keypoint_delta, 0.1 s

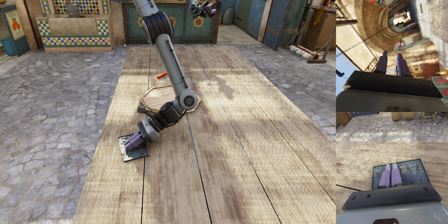R -149 574 653, -78 56 -29, -35 0 94, 6. L 263 185 1434, 5 -21 -98, 60 79 -14, 27. Base. Camera 595, 0 54 84, 100 -1 0

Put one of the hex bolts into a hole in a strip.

R500498501498500506502500494 L500500500 B500500500
